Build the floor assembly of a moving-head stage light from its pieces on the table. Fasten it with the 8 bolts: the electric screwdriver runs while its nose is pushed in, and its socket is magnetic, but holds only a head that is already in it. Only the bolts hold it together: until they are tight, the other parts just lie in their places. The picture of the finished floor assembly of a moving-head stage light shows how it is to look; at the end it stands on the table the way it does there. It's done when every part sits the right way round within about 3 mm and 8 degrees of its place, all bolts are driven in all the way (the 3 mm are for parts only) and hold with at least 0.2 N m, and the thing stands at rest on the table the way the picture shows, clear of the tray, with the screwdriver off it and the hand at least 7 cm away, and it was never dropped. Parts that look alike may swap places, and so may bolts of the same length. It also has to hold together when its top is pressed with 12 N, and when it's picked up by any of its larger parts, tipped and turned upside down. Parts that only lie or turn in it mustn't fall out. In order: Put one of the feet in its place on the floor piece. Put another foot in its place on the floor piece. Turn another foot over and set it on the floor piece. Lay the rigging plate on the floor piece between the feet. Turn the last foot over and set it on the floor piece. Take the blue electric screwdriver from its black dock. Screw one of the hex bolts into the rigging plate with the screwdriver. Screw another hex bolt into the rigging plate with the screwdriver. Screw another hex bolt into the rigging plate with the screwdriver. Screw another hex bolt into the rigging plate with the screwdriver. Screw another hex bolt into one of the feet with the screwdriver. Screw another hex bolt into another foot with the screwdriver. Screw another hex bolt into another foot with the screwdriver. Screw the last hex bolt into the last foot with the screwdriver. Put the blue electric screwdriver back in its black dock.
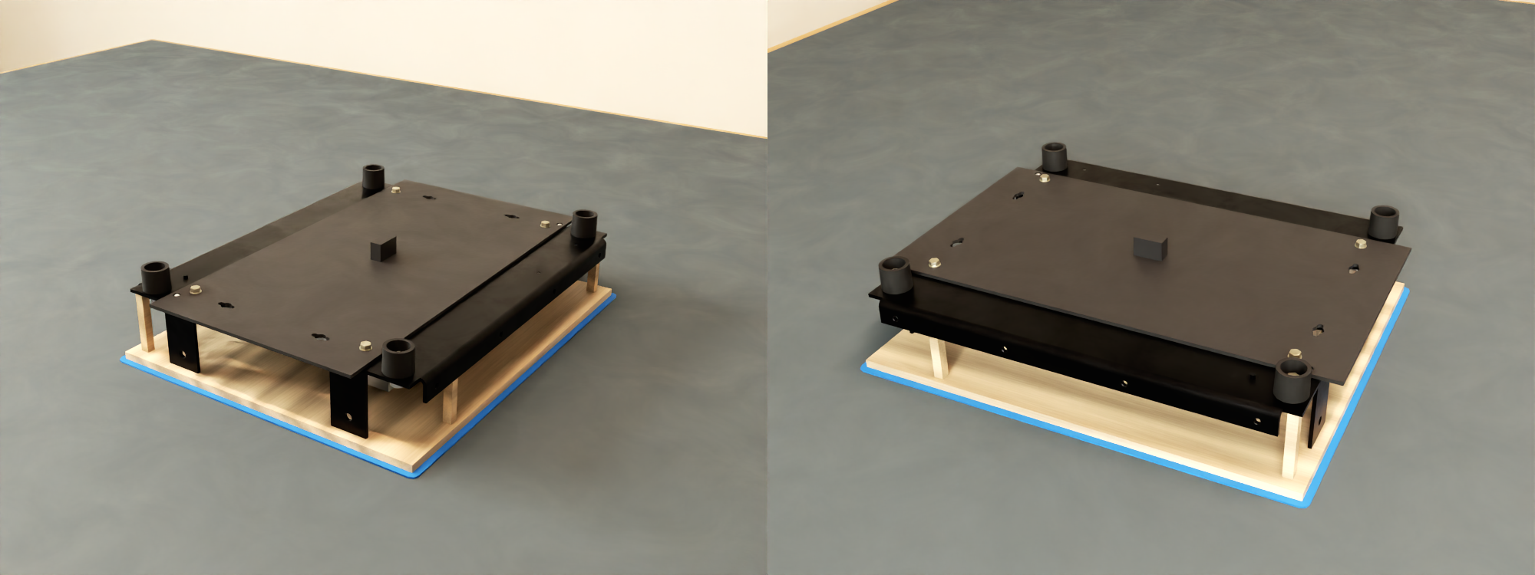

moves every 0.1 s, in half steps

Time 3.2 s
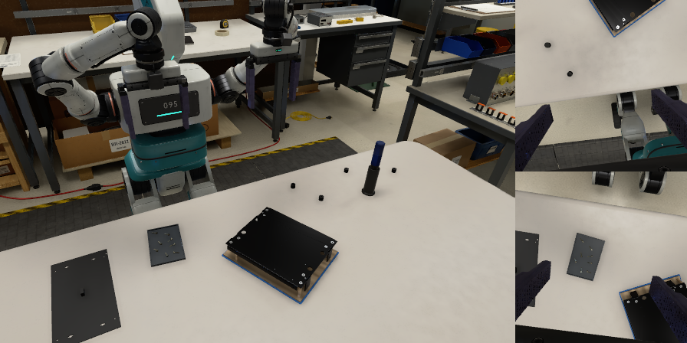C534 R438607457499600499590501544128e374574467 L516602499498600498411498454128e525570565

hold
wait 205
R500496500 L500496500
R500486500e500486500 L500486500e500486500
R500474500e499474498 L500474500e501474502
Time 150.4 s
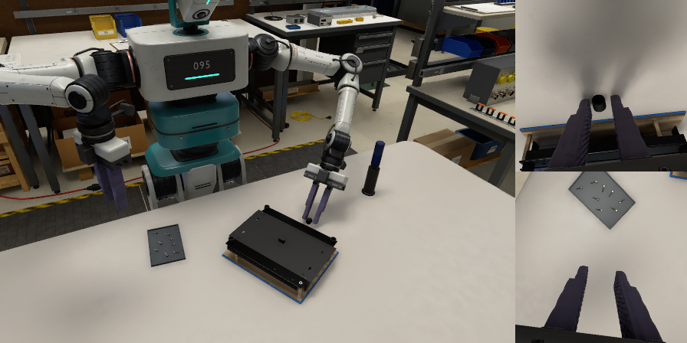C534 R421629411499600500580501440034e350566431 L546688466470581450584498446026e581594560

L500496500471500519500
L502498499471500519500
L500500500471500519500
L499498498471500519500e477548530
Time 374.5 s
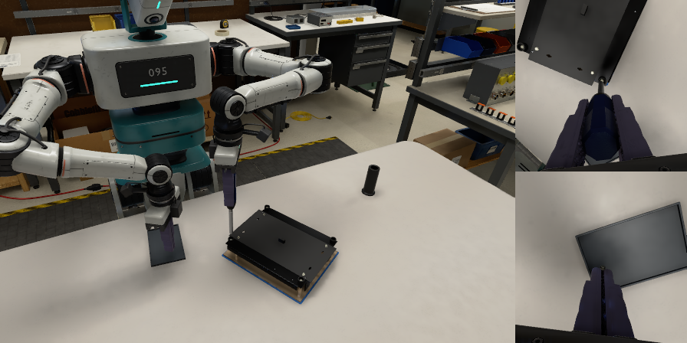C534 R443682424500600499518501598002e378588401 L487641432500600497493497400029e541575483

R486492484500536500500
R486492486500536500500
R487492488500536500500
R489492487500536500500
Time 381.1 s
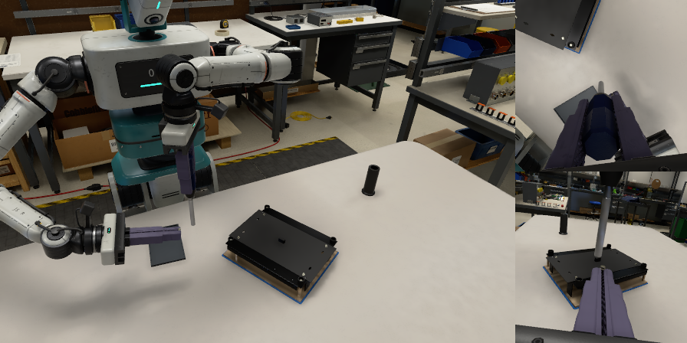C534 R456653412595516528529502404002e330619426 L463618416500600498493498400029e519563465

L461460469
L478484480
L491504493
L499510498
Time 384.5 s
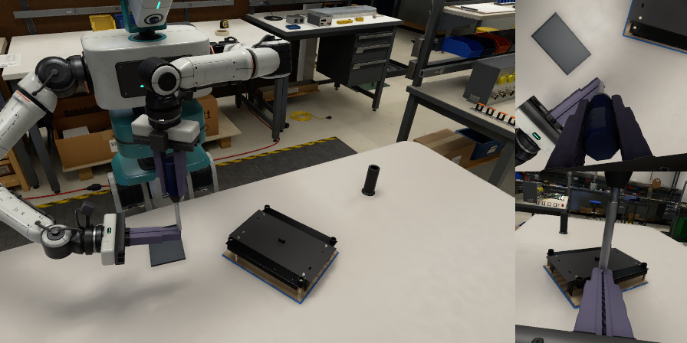C534 R456653412595516529529502404001e330619426 L455620412502600499599498488029e512558463

L500500500502404499500
L500500500499430498500
L499502503499494498500
L500502500500556500500
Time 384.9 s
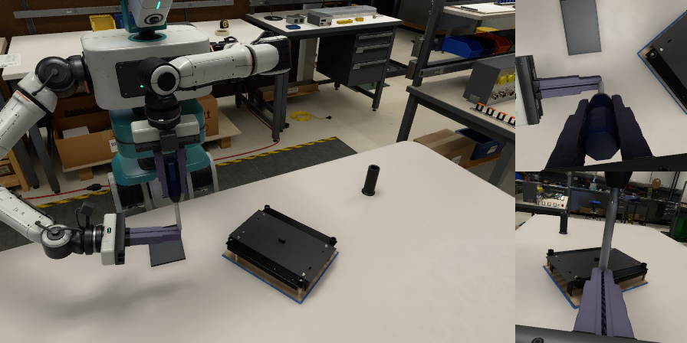C534 R456653412595516528529502404002e330619426 L455620411503600501595497532029e511557463

L500502500500590500500
L500500500500602500500
L500500500500608500500
L500500500500608500500
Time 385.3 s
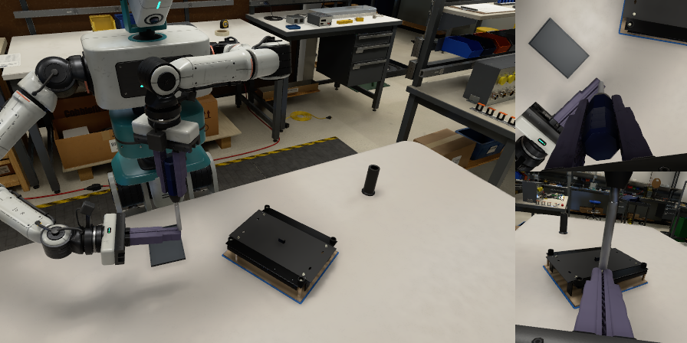C534 R456653412595516528528502404001e330619426 L455620412502600499591497459029e511560462

L500502500500606500500
R500498500 L498502501500606500500
L498502501500608500500
L498500501500602500500
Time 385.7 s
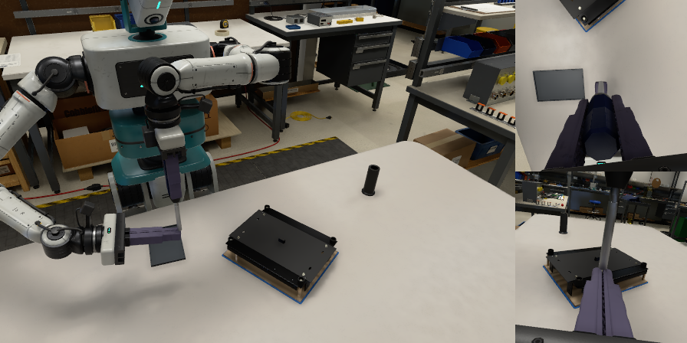C534 R456653412595516528528502404001e330619426 L456620413501600497532497405029e511562462

L500500500500574500500
L500500500500546500500
L500502500500522500500
hold
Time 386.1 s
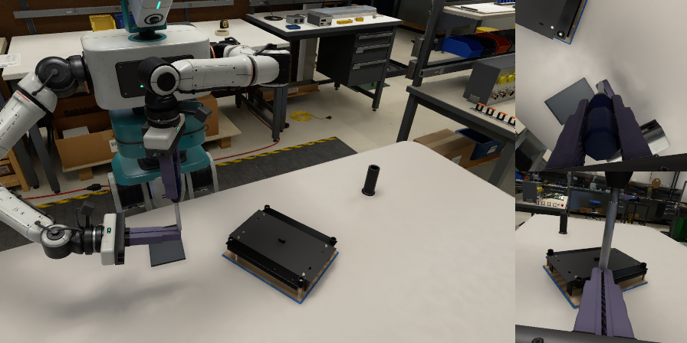C534 R456653412595516528528502404002e330619426 L457620413500600497493497400029e511563461

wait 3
R500498500499500498514 L500500500
R500498500499500498512 L500498500
L500496500
hold
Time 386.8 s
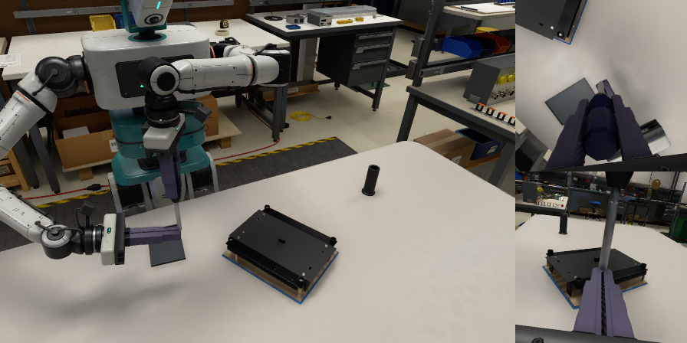C534 R456653412595516528529501404005e330619426 L457619413500600497493497400029e511563461

L500496500
hold
L498496501
L498496501
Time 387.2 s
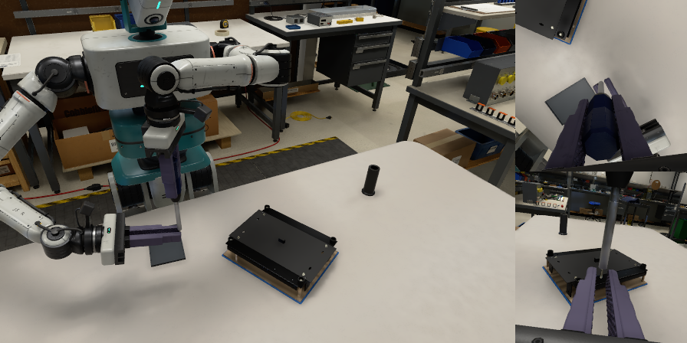C534 R456653412595515528529501404014e330620426 L457619413500600497493497400029e511563461

R497500499 L500492500
R485498495 L503478501
R469494492 L512468504
R454492489 L543480508
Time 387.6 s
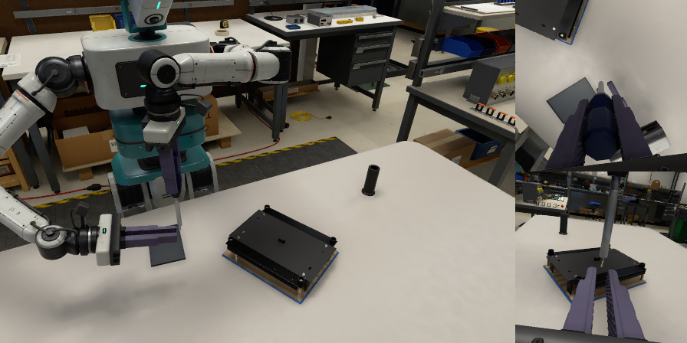C534 R453652411595515528529501404014e328618427 L458615413500600497493497400029e512561462

R446492486 L573502514
R448492485 L592516518
R457492488 L599520519e570510545
R469496492 L601520521
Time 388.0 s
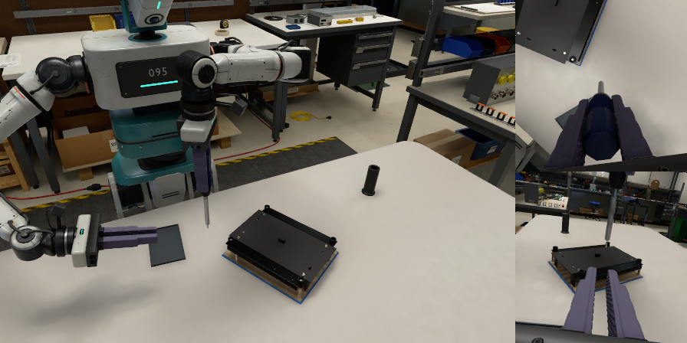C534 R442650408595516528528501404014e321614429 L477618416500600496493496400029e526563470

R483498494 L601520521
L599522519
L597522520
L597522520
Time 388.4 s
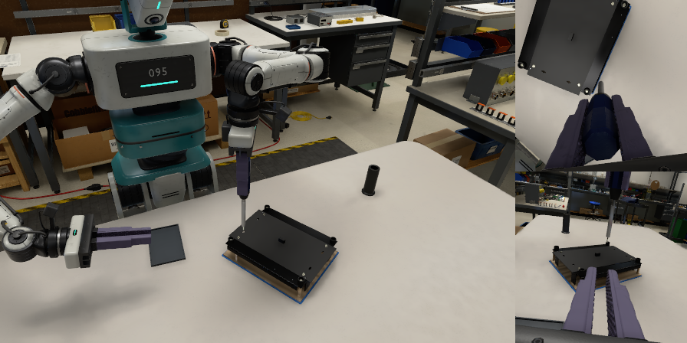C534 R440650407595515528528501404014e320613430 L499623421500600497493497400029e539567482

L599522519
L599518521
L599516521
L597516522
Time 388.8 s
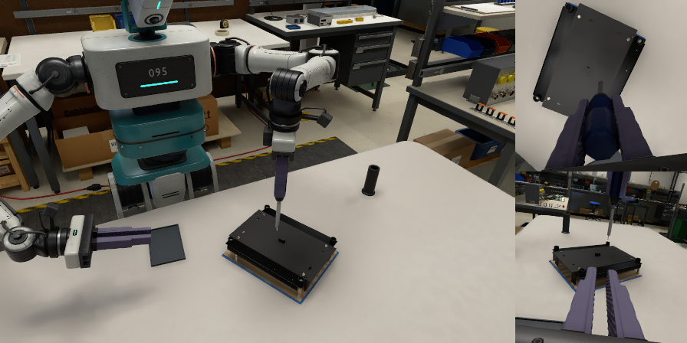C534 R440650407595515528528501404014e320613430 L521628425500600497493497400029e547571494

L597516522
L597518520e519504540
L596520518
R498500501 L598518517
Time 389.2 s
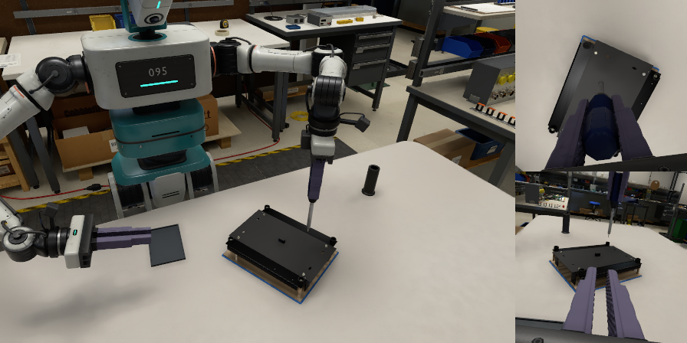C534 R440650407595515528528501404014e321613430 L542632430500600497493497400029e552573503

L594520519
L576520517
L554522514
L528522507
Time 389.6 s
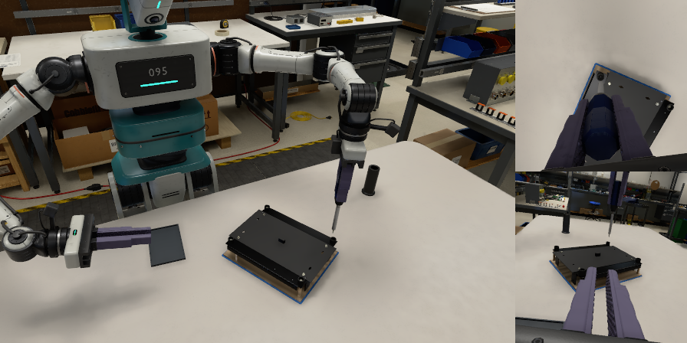C534 R440650407595515528528501404014e320613430 L559637434500600497493497400029e554576507

L509518501
L499512498
L497506499
L498502501
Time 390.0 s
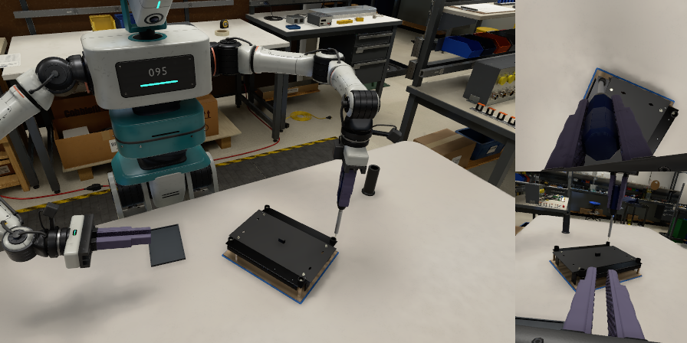C534 R440650407595515528528501404014e320613430 L561640434500600497493497400029e554577507

L500500500
hold
hold
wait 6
L497502499
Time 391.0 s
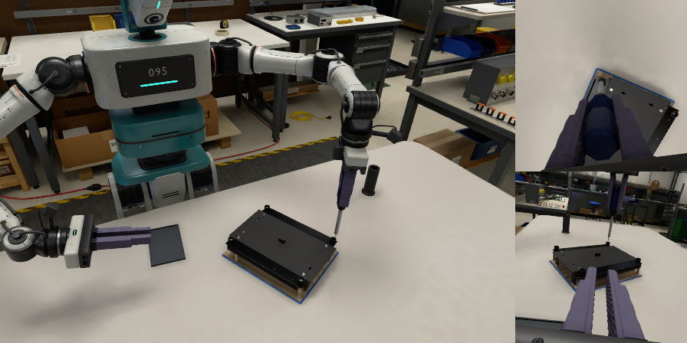C534 R440650407595515528528501404014e320613430 L561641434500600497493497400029e554577507

L496506499
L496508499
L497508499
L496508499
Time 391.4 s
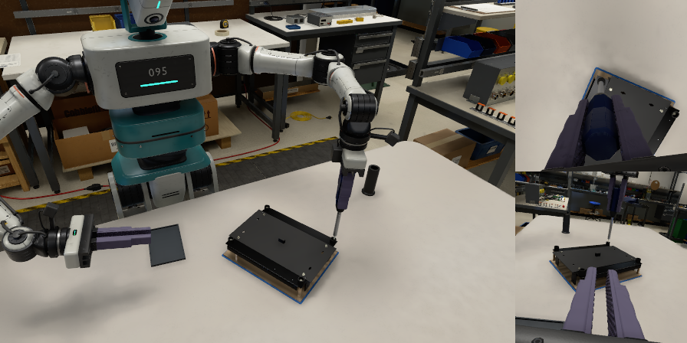C534 R440650407595515528528501404014e320613430 L560642433500600497493497400029e554578507

L496506501
L498502501
L498502501
hold
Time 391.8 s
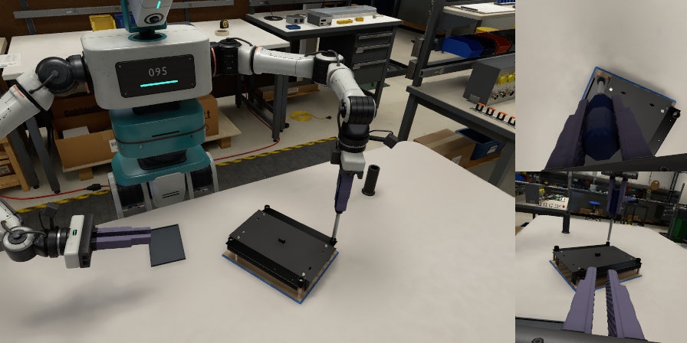C534 R440650407595515528529501404014e320613430 L559644434500600497493497400029e554578507

L500502500
hold
L500502500
hold
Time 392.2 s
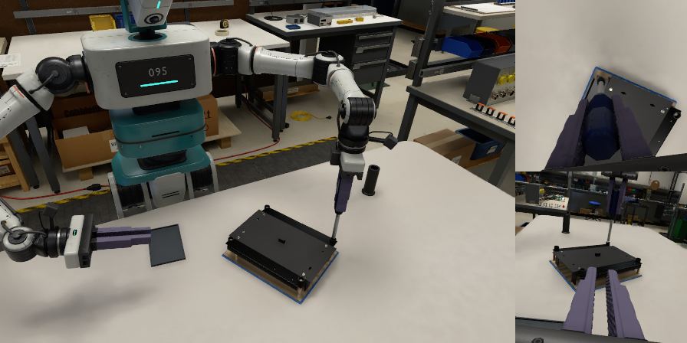C534 R440650407595515528528501404014e320613430 L559644434500600497493497400029e554578507

L498502501
L498502501
L499502503
L501502502
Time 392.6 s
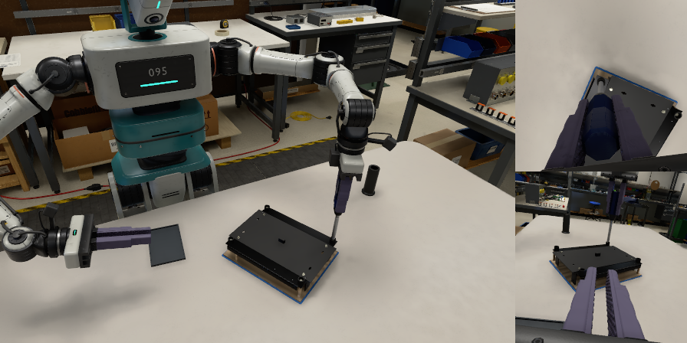C534 R440650407595515528528501404014e320613430 L559645434500600497493497400029e554579507

hold
hold
hold
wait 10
L499500498
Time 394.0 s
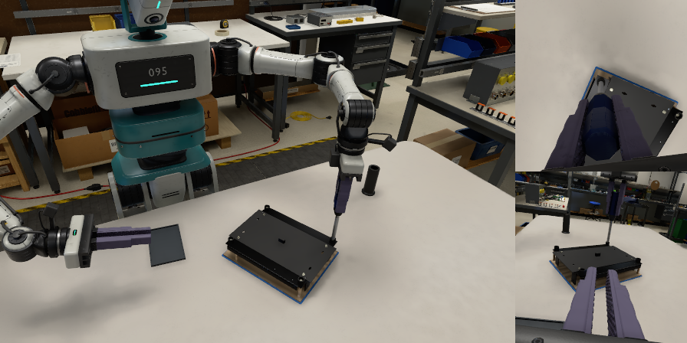C534 R440650407595515528528501404014e320613430 L559646434500600497493497400029e554579507

L499502498
L500502500
L501502502
hold
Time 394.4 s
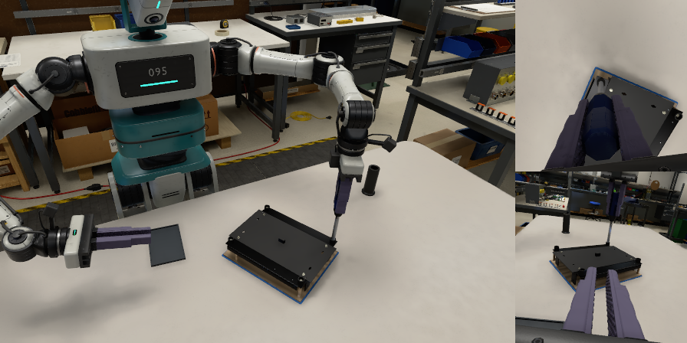C534 R440650407595515528528501404014e320613430 L559646434500600497493497400029e554579507

L500502500
L500504500
L500508500
L499510503
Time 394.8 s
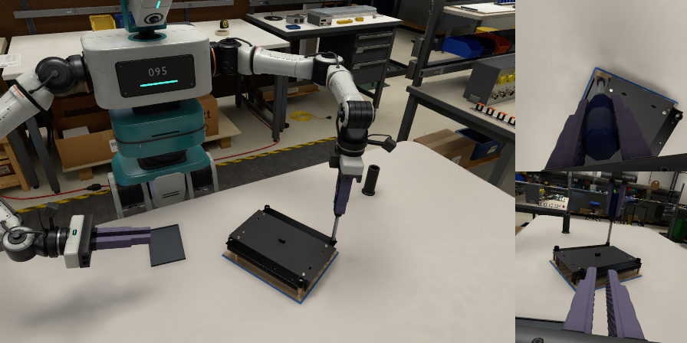C534 R439650407595515528528501404014e320613430 L559646434500600497493497400029e554579507

L499510503
hold
hold
L500508500
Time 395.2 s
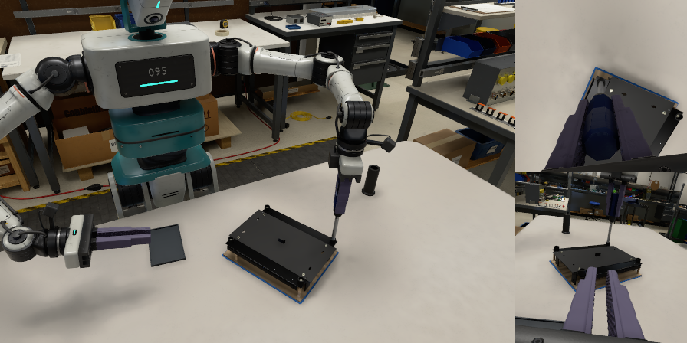C534 R439650407595515528528501404014e320613430 L559647434501600497493497400029e554579508

hold
hold
hold
hold
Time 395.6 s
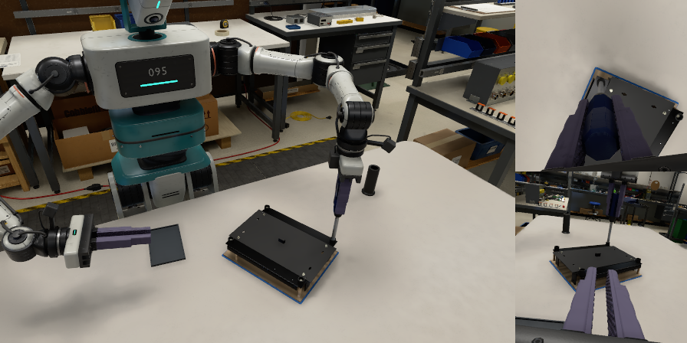C534 R440650407595515528529501404014e320613430 L559647434501600497493497400029e554579507

hold
L499508503
L499510504
L499512504
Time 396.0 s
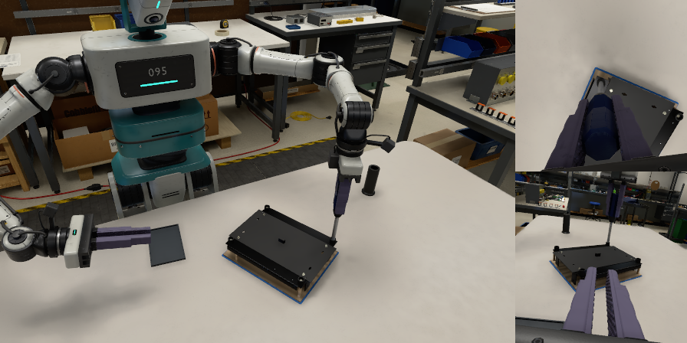C534 R439650407595515528529501404014e320613430 L559647434501600496493496400029e554579508

L499514504
L499514504
hold
hold
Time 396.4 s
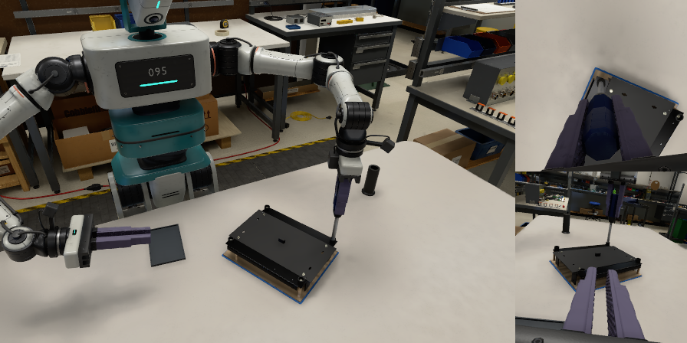C534 R439650407595515528528501404014e320613430 L559647434501600496493496400029e554580508

hold
hold
L501512502
hold
